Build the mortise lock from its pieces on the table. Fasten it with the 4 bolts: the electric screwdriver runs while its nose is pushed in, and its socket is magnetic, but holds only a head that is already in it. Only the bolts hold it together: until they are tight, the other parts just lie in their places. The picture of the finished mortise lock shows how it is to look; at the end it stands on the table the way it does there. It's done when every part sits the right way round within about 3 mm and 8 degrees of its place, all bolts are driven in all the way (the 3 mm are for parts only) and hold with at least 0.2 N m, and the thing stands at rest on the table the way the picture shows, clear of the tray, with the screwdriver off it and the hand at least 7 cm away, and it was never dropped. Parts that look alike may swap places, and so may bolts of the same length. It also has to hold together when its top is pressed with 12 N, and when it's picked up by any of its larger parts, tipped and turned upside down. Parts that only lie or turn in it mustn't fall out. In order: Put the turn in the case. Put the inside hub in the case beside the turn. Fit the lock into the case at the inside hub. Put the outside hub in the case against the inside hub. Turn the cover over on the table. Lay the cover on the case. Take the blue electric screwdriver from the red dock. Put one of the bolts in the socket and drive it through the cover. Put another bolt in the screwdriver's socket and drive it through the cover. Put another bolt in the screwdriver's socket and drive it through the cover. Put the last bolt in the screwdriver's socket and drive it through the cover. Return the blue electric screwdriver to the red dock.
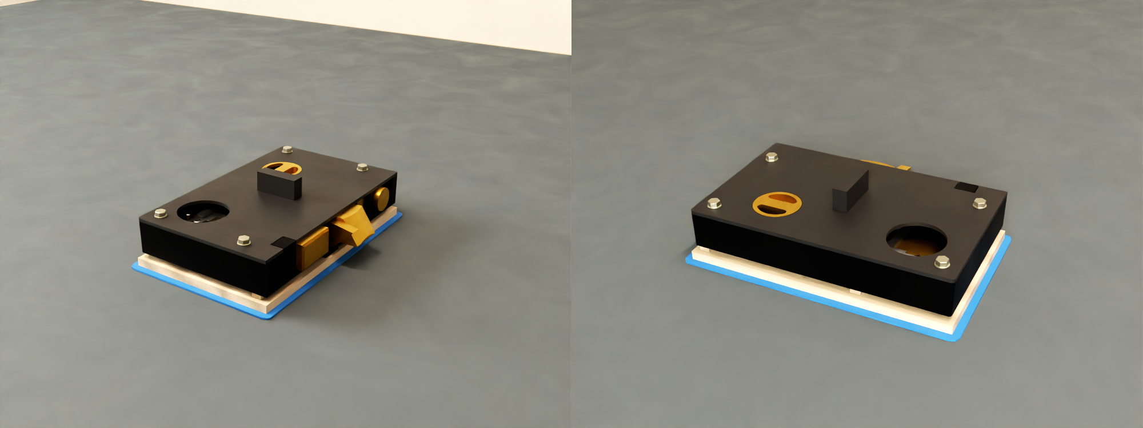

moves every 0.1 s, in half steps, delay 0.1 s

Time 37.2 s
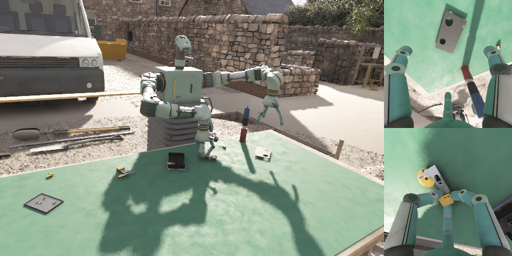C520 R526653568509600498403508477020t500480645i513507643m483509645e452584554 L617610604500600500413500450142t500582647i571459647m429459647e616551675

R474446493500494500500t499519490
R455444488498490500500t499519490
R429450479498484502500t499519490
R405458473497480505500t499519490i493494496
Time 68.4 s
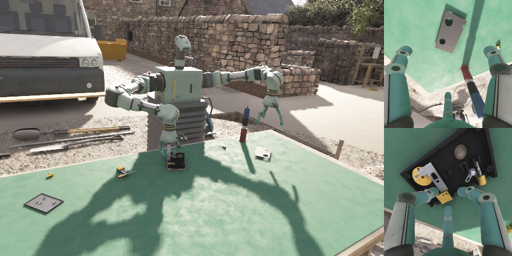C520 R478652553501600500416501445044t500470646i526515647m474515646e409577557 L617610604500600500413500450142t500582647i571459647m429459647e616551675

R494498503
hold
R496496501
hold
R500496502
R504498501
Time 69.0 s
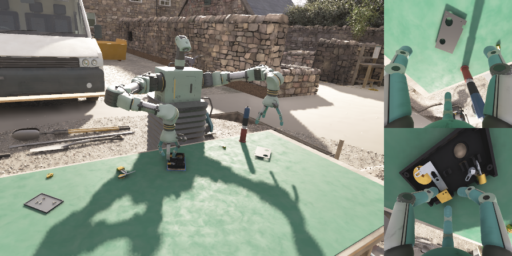C520 R478652553501600500416501445045t500469647i526515647m474515646e408576557 L617610604500600500413500450142t500582647i571459647m429459647e616551675

R507498503
R506498501
hold
R502498502
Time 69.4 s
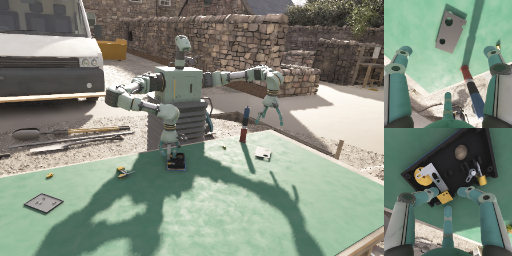C520 R479652553501600500416501445044t500470646i526515647m474515646e410577557 L617610604500600500413500450142t500582647i571459647m429459647e616551675

hold
hold
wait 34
R498494502
R498490500
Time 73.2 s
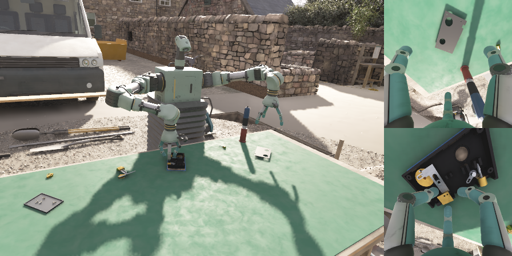C520 R479652554501600500416501445044t500470646i526515647m474515646e410577557 L617610604500600500413500450142t500582647i571459647m429459647e616551675

R500478500
R500462500
R500448502
R498448502500502502500
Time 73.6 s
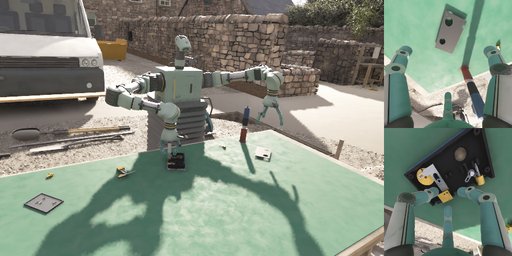C520 R479648553501600500416501445044t500470646i526515647m474515646e409574557 L617610604500600500413500450142t500582647i571459647m429459647e616551675

R498458502
R498474502
hold
hold
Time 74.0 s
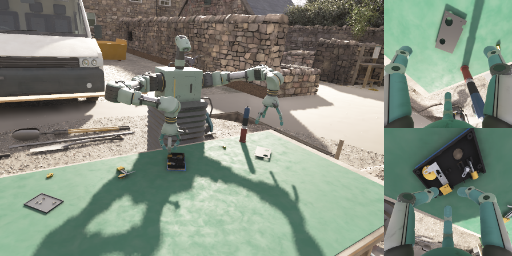C520 R479642553500600500416500446044t500470646i526515647m474515646e409571557 L617610604500600500413500450142t500582647i571459647m429459647e616551675

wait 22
R491496498498502500500
R482492491498506498500t500502500i498499500m502499500
R459484479498512498500t500504499i495497498m505497499
R437476467498520498500t500511496i486491494m514492495
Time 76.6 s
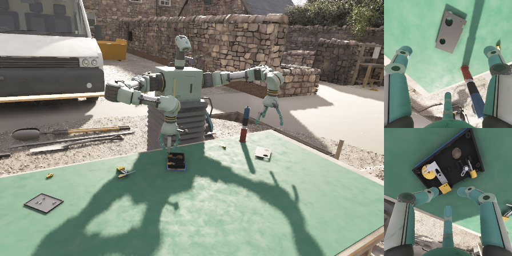C520 R477641552500600500415500447042t500471646i525515647m475514646e407570558 L617610604500600500413500450142t500582647i571459647m429459647e616551675

R414472455496528499500t500517493i478487489m521488490
R399474450496534499500t500497502i504502502m496502502
R392480445496536499500t500491504
R387488442496536499500
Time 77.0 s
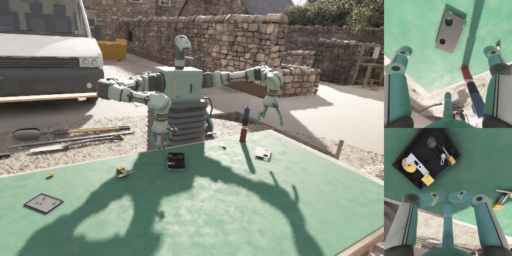C520 R463637544501600498407500462020t500479644i514508643m485508643e392569564 L617610604500600500413500450142t500582647i571459647m429459647e616551675

R389496439495536497500
R389502439495538497500m498501500
R391512441495538497500
R392520443495536497500
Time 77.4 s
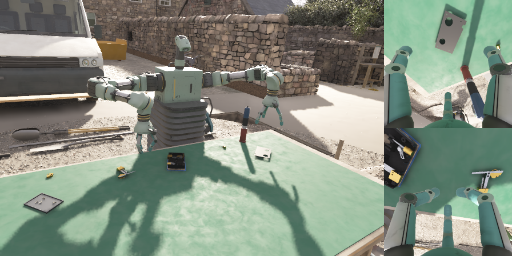C520 R444637533502600495401501484039t500472647i524514646m476514647e380571572 L617610604500600500413500450142t500582647i571459647m429459647e616551675

R399528448495534497500
R410530452495530497500
R432526464496524499500
R453518476498516498500
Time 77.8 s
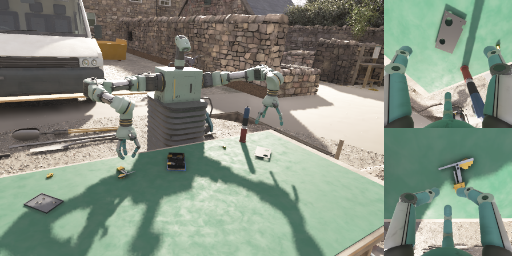C520 R426642524503600493400503504039t500472647i524514646m476514646e374574577 L617610604500600500413500450142t500582647i571459647m429459647e616551675

R475508488
R489500496498504500500
hold
hold
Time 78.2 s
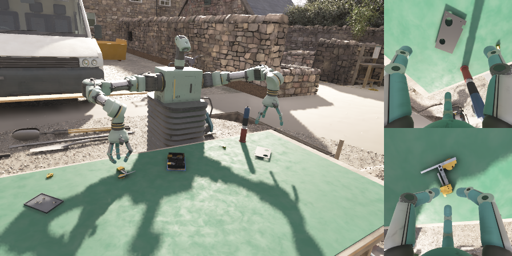C520 R422644521503600491401504510039t500472647i524514646m476514646e373574578 L617610604500600500413500450142t500582647i571459647m429459647e616551675

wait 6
R500498502
hold
hold
hold
hold
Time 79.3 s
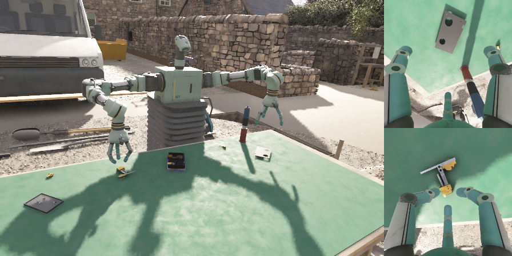C520 R422644521503600491401504510039t500472647i524514646m476514646e373574578 L617610604500600500413500450142t500582647i571459647m429459647e616551675

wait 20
R501504504
R503512506
R505526507502502498500
R507536507502504498500
R505542505502504498500
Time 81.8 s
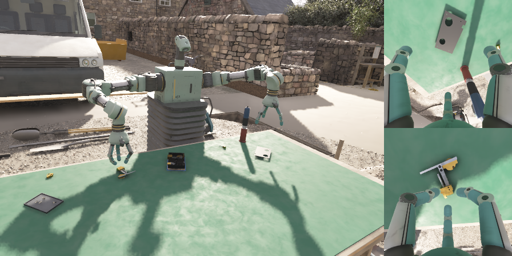C520 R423648522504600492401504511039t500472647i524514646m476514646e374575578 L617610604500600500413500450142t500582647i571459647m429459647e616551675

R503540504
R503534504
R502526502
R502516502
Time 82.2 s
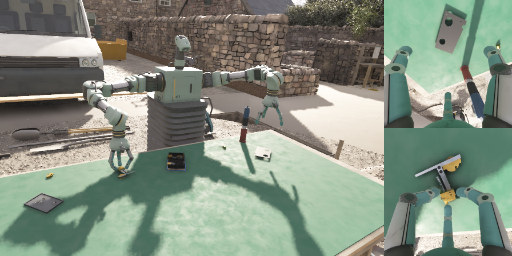C520 R423655522504600492401505512040t500472647i524514646m475514647e375577577 L617610604500600500413500450142t500582647i571459647m429459647e616551675

R500508500
R500502502
hold
Rt500501500i499500500m499500501
Rt500503499i497498499m502499500
Rt500508497i490494496m509494497
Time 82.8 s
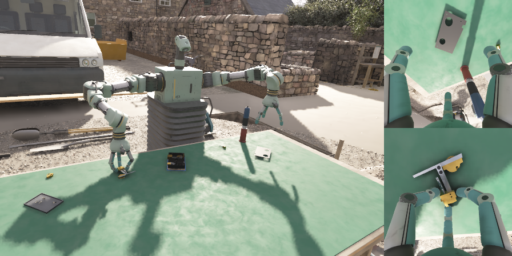C520 R423656522504600492401505512038t500473647i523514646m476514646e375578577 L617610604500600500413500450142t500582647i571459647m429459647e616551675

Rt500514495i483490492m517490493
Rt500516493i481489490m520488490
hold
Rt500515494i485491493m519488491
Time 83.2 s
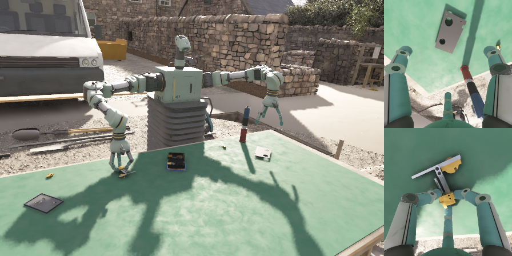C520 R423656522504600492401505512029t500478645i517510644m479513645e375578577 L617610604500600500413500450142t500582647i571459647m429459647e616551675

R500498502t500515494
hold
hold
Ri485490492
hold
hold
Rt500515493i486490492
hold
Rm518487490
hold
hold
hold
Ri486490493
hold
hold
hold
hold
hold
hold
Rm518486490
hold
hold
hold
hold
Ri487490493
Rm517486490
hold
hold
hold
hold
hold
hold
hold
Rm517485490
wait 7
Ri488490494
hold
hold
hold
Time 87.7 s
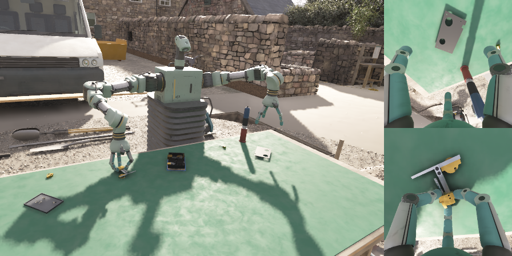C520 R423656522504600492401505512029t500477645i518510645m479512645e375578577 L617610604500600500413500450142t500582647i571459647m429459647e616551675

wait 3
R500498502
R500494502
R500486502e505490495
R500476502m517485490
R503462504
R507452505500498500500t499516492
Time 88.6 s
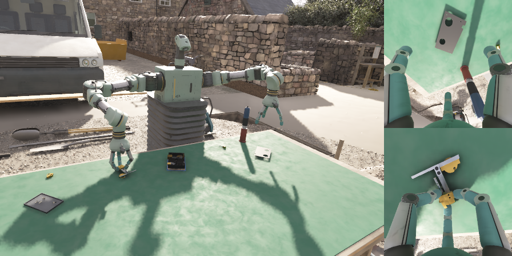C520 R423653522504600492401505512029t500477646i518509645m479511645e375576577 L617610604500600500413500450142t500582647i571459647m429459647e616551675

R522444510498492500500t499516492
R540442517498484500500
R567446530498472502500
R587452539498464502500m516485490 L500498502
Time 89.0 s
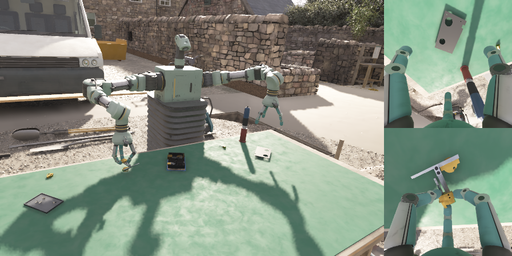C520 R429644524504600492400505503029t500477645i518509645m479511645e375574576 L617610604500600500413500450142t500582647i571459647m429459647e616551675

R604460546498456502500
R611470548496454503500i488492494
R615480550496452503500t499517492
R616488552496452501500t499517492e568488453
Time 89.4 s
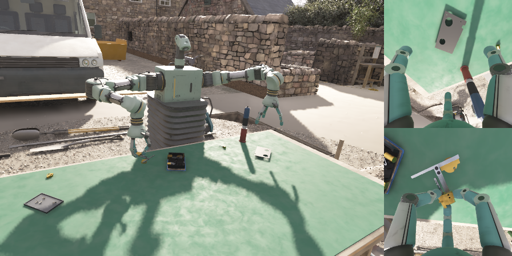C520 R448639532505599491403502477029t500477645i518509645m479511645e383572570 L617610604500600500413500450142t500582647i571459647m429459647e616551675

R614496552496452501500t499517492 Le499510496
R614504552496452501500t499517492e581492452
R607514549496454503500t499517492i489492494
R600520544496456503500t499517492
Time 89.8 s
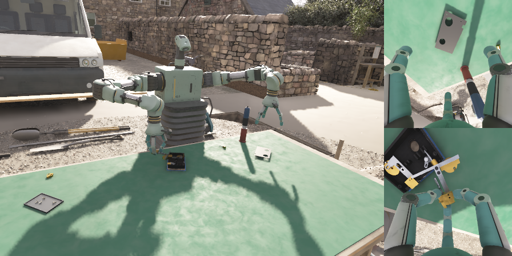C520 R467640541506599490414500450029t500477645i518509645m479511645e396571562 L617610604500600500413500450142t500582647i571459647m429459647e616552675

R580526536498464500500t499517492
R560528527498474500500t499517492
R534524516500486500500t499517492
R516518507t499517492
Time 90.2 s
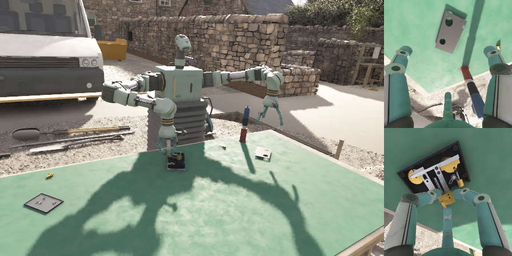C520 R479645546506599490424499435029t500477645i518509645m479511645e406572558 L617610604500600500413500450142t500582647i571459647m429459647e616552675

R503512504t499517492
R498508502t499517492
Rt499517492
R498500500t499517492
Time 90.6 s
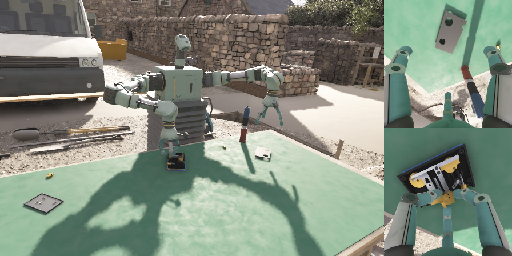C520 R480647546507599491424499434029t500477645i518509645m479511645e407574558 L617610604500600500413500450142t500582647i571459647m429459647e616552675

Rt499517492
Rt499517492
Rt499517492
Rt499517492i490492494
Rt499517492
Rt499517492
Rt499517492
Rt499517492
Rt499517492
Rt499517492i490492495
Rt499517492
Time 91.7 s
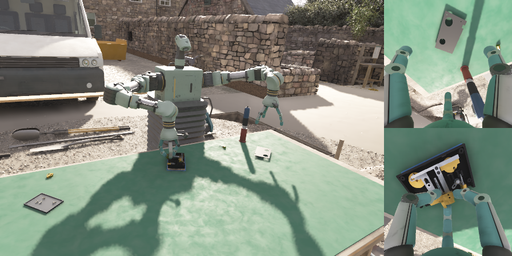C520 R480647546507599491424499435029t500477645i518509645m479511645e407574558 L617610604500600500413500450142t500582647i571459647m429459647e616552675

Rt499517492
Rt499517492
Rt499517492
Rt499517492
Rt499517492
Rt499517492
Rt499517492
Rt499517492
Rt499517492
Rt499517492
Rt499517492
Rt499517492
Rt499517492
Rt499517492
Rt499517492
Rt499517492
Rt499517492i490492495
Rt499517492
Rt499517492
Rt499517492
Rt499517492
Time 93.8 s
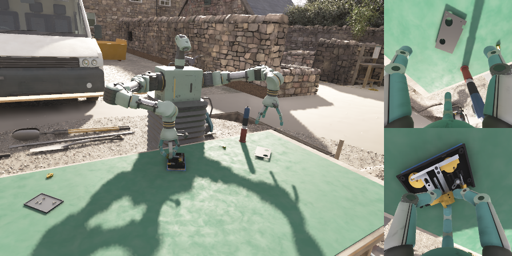C520 R480647546507599491424499435029t500477645i518509645m479511645e407574558 L617610604500600500413500450142t500582647i571459647m429459647e616552675

Rt499517492
Rt499517492
R498498502498500498500t499517492
R498500502497500496500t499517492
R498504502495500495500t499517492
R498508502t499517492
R498508502497500496500t499517492
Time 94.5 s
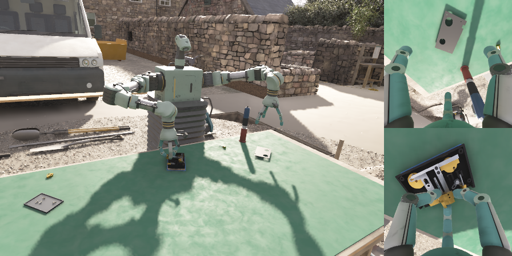C520 R480648546509599489424499435029t500477645i518509645m479511645e406575558 L617610604500600500413500450142t500582647i571459647m429459647e616552675

R496506503t499517492
R498502502502500498500t499517492
R498502502506500499500t499517492
R500502500511500502500t499517492i491492495
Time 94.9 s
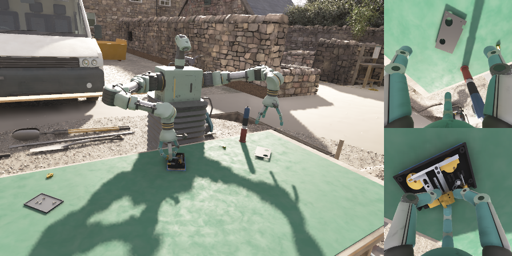C520 R480650546510599490424501435029t500477645i518509645m479511645e405576558 L617610604500600500413500450142t500582647i571459647m429459647e616552675

R500504498513500504500t499517492
R500504498511500506500t499517492m516485491
R498504498508500509500t499517492
R498502500504500509500t499518492
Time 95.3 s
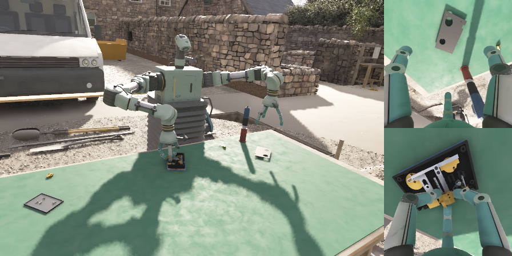C520 R480651546506600496424503435029t500477645i518509645m479511645e408576557 L617610604500600500413500450142t500582647i571459647m429459647e616552675

R500500502500500508500t499518492
Rt499518492
R502498502498500502500t499517492
R500498502t499517492i491493495m516484490
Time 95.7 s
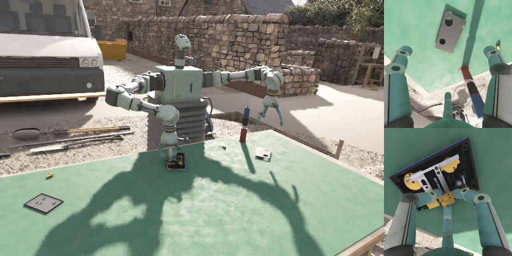C520 R480652546503600496424500435029t500477645i518509645m479511645e410576557 L617610604500600500413500450142t500582647i571459647m429459647e616552675

Rt499517492
R498498500500500498500t499517492
Rt499517492
R498498500t499517492m516485490
Rt499517492
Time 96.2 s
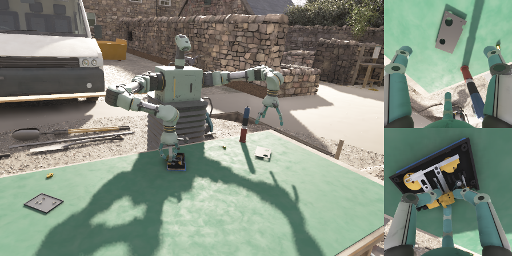C520 R479652546503600496424500435029t500477645i518509645m479511645e409576557 L617610604500600500413500450142t500582647i571459647m429459647e616552675

Rt499517492
Rt499517492m516484490
Rt499517492
Rt499517492
Rt499517492
Rt499517492
Rt499517492
Rt499517492
Rt499517492
Rt499517492
Rt499517492
Rt499517492
Rt499517492
Rt499517492
Rt499517492
Rt499517492
Rt499517492
Rt499517492
Rt499517492
Rt499517492i492493496
Rt499517492
Rt499517492
Rt499517492
Rt499517492
Rt499517492
Rt499517492
Rt499517492
Rt499517492
Rt499517492
Rt499517492
Rt499517492
Rt499517492
Rt499517492
Rt499517492i493494496m514485491
Rt499515493i494495497m514488492
Rt500507497i497497499m506493497
Rt500499500i500499500m500499500
Rt500498500i501501500m499500500
R500498502t500498500i502501500m498501500
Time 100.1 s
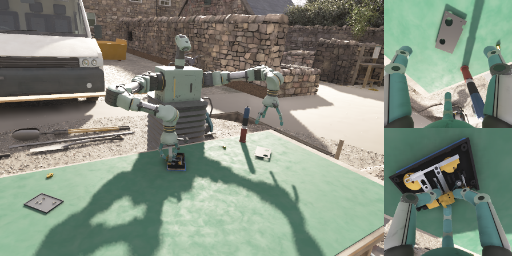C520 R479652546503600496424500435031t500475646i519509646m478512646e409576557 L617610604500600500413500450142t500582647i571459647m429459647e616552675

Rt500497500i503502500m498501500
hold
Rm499500499
hold
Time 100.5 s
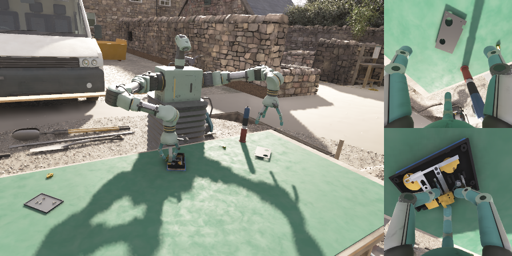C520 R480652545503600496424500435037t500474645i521511646m475513646e410576557 L617610604500600500413500450142t500582647i571459647m429459647e616552675

Rt500497501
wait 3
R499492504t500496501
R499482504
R499468504
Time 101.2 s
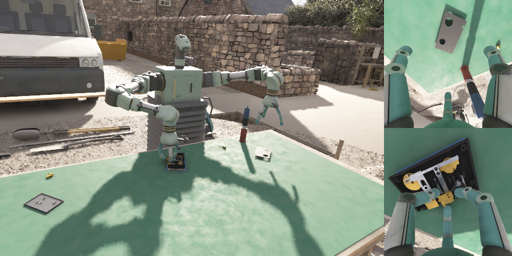C520 R480651545503600496424500435038t500473645i522511646m474513645e409575557 L617610604500600500413500450142t500582647i571459647m429459647e616552675

R500458502m501499500
R500456500t500501500i503502500m501500501
R500464500t500501500i504503500m500501501
R498476502i503503501m499502501
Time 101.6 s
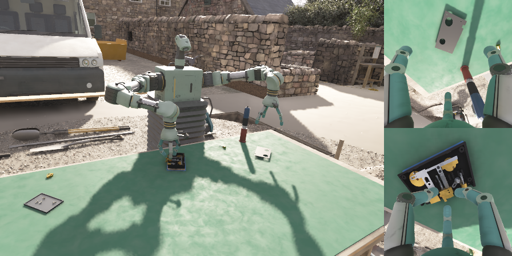C520 R480645546503600496424500435040t500470646i523512646m475513646e409572557 L617610604500600500413500450142t500582647i571459647m429459647e616552675

Ri502502501
Rt500499500
hold
hold
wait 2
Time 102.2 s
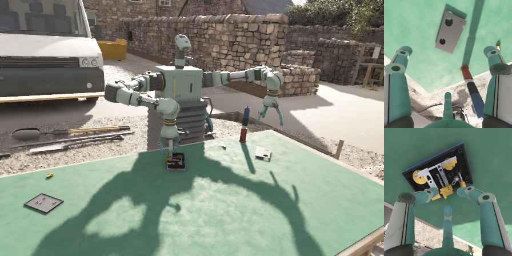C520 R480643546503600496424500435043t500470646i526514647m474514646e409571557 L617610604500600500413500450142t500582647i571459647m429459647e616552675

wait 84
Rt500495502i505503502m495503502
Rt500480505i518511504m482511504
Rt500464504i533520503m467519503
Rt500458499i538522498m462522498
Ri529517496m471517496
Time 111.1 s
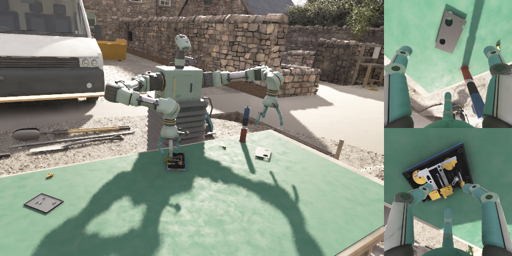C520 R480643546503600496424500435098t500442651i549529651m451528651e409571557 L617610604500600500413500450142t500582647i571459647m429459647e616552675

Rt500482496
Rt500492497i506503498
hold
Rt500500499
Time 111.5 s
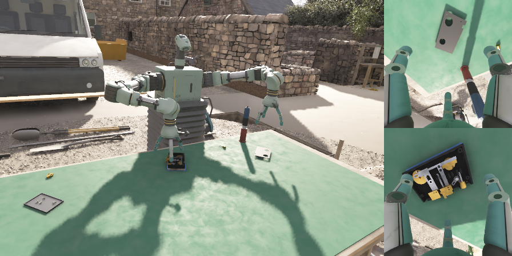C520 R480643546503600496424500435142t500418647i571541647m429541647e409571557 L617610604500600500413500450142t500582647i571459647m429459647e616552675

hold
hold
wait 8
R503496504500504500500t500509501i493496500m507496500
R510494508500510500500t500513501i490494500m511494500
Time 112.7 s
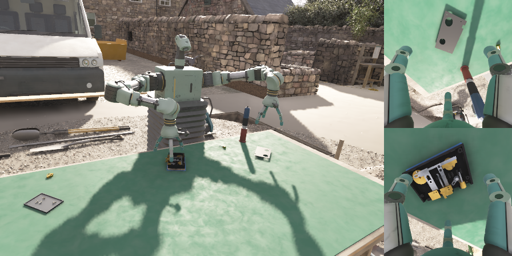C520 R480643546503600496424500435142t500421647i569540647m431540647e409571557 L617610604500600500413500450142t500582647i571459647m429459647e616552675

R526488520498522502500t500511500i491495499
R545480534499536504500t500508499i492495499m508495499
R566472549495552505500t500505499i491495499m509495499
R582466558493564505500t500504500i490494500m509495500
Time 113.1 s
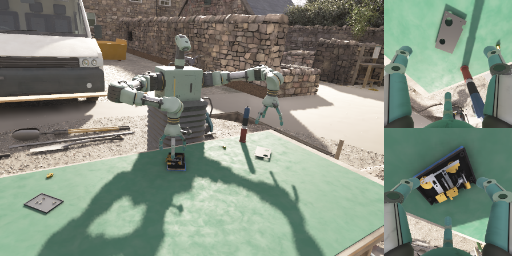C520 R486641550500600495413498451115t500434647i557532646m444532647e416570555 L617610604500600500413500450142t500582647i571459647m429459647e616552675

R592466566491572506500t500505500i489494500m510494500
R596468569491576506500t500507500i489494500m510494500
R597474573491580504500t500508500i489494500m510494500
R597482573488580502500t500508500i489494498m510494499
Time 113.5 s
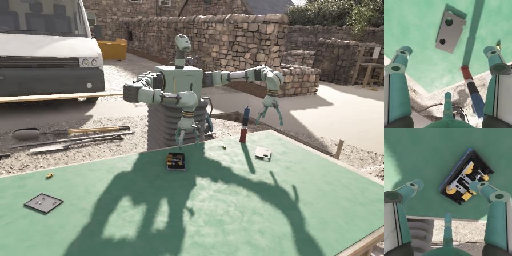C520 R503635562494599491400493493091t500442647i544525646m456526647e438569553 L617610604500600500413500450142t500582647i571459647m429459647e616552675

R597490573486580503500t500508500i489494493m510494494
R599496573484580501500t500508500i490494490m510494491
R599500573484580501500t500508500i489494489m511493488
R597504571482580499500t500512494i490494492m510494491
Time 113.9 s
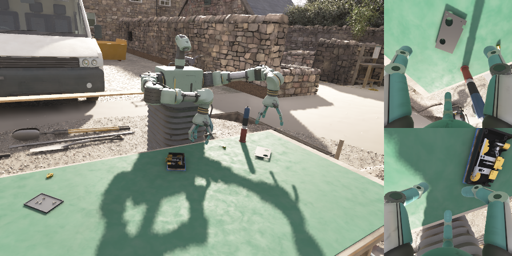C520 R520634575487598487409493541063t500452647i529517637m469518638e462571556 L617610604500600500413500450142t500582647i571459647m429459647e616552675

R595508570482580499500t500512491i497498496m508495495
R593516570479578498500t500511489i498499499m503499498
R593524570479576496500t500512491i498499500m503499499
R593532570477574496500t500510495
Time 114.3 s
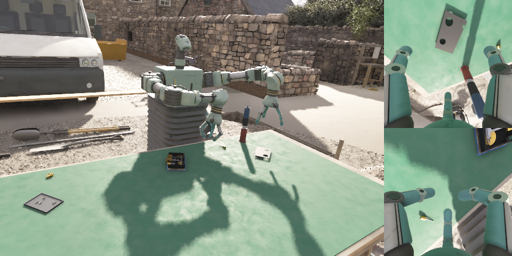C520 R536637587480597483438501578043t500467635i525514633m476514633e485575566 L617610604500600500413500450142t500582647i571459647m429459647e616552675

R587534565479570496500t500504501i497498499m503498499e609526581
R578532559479564496500t500500502i492495496m509495496
R562526547483550495500t500505498i485491491m514492492
R541518535487536496500t500512492i483490489m516491489
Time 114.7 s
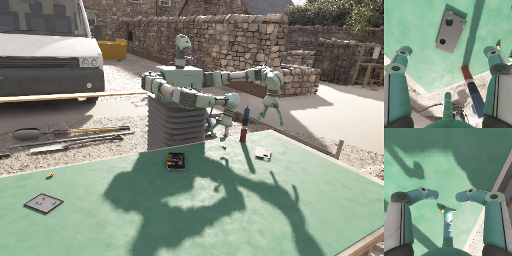C520 R551643597474595480473513595027t500473635i516509629m484509629e502579580 L618610604500600500413500450142t500582647i571459647m429459647e616551675

R522508520493520497500t500501498i506504504m493504504
R508502509i512507507
R500498502498502498500
Rt500498501
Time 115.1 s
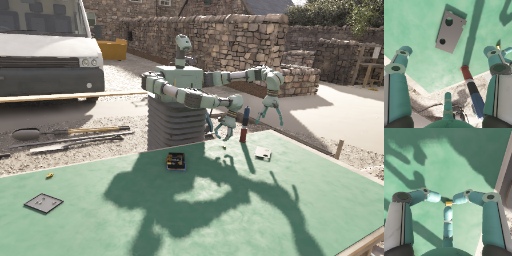C520 R554645600473594480482516597033t500474632i520512632m479512632e505580584 L617610604500600500413500450142t500582647i571459647m429459647e616551675

hold
hold
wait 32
R498498502499508496500
R500498502499516494500e500498498
